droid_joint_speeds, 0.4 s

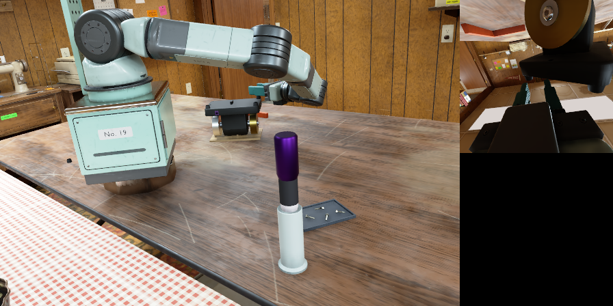R joints 16 99 63 77 6 70 60, 361 310 149, -68 73 -3, -73 -68 -1, 32. Camera 243 -975 408, 0 94 -35, 99 -4 -10

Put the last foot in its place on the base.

[-0.16, -0.39, -0.11, 0.45, -0.33, 0.01, 0.03, 0.66]
